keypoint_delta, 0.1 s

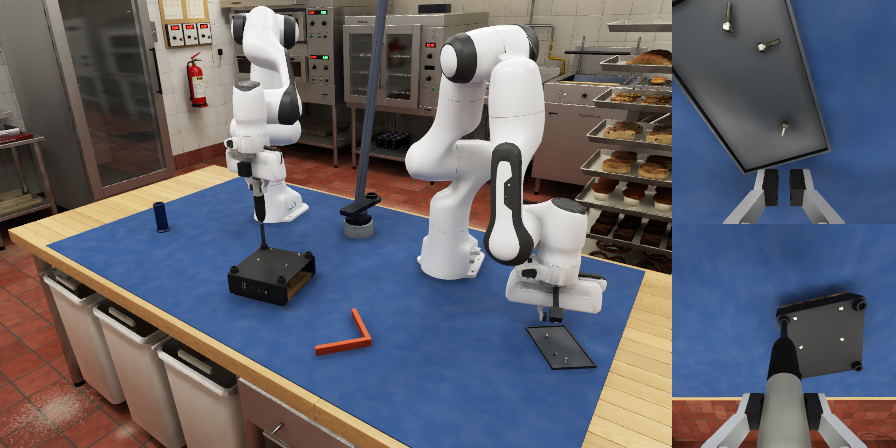R -235 452 1295, 0 100 -1, 80 -1 -61, 30. L 480 672 951, 0 100 0, -95 0 32, 9. Camera 717, -1 40 91, 100 3 0

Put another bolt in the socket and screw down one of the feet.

R500504501523500482476500518 L500501500496500501504500499
